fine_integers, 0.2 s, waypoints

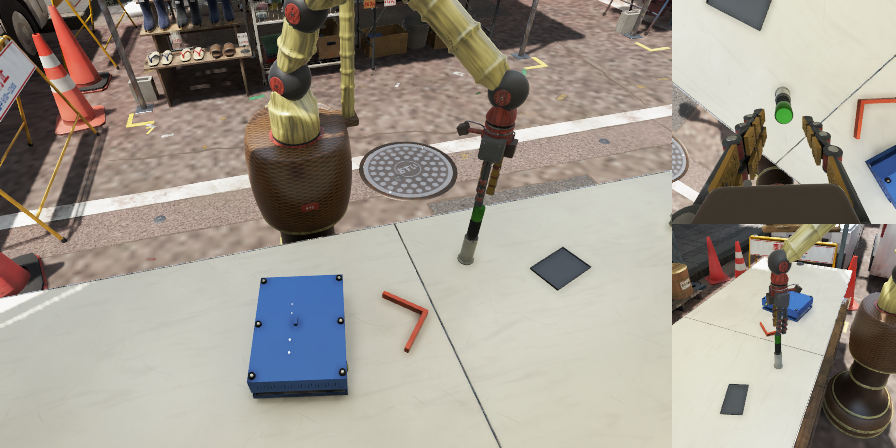R 504 424 260, 3 0 -100, 73 -68 2, 50. Base. Camera 1221 -98 961, -70 13 -70, 22 98 -4
50396,42360,25996,28731,12472,513,5015,0,0,0

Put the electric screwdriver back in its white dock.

50456,42345,26135,28726,12471,485,5019,-1,2,0
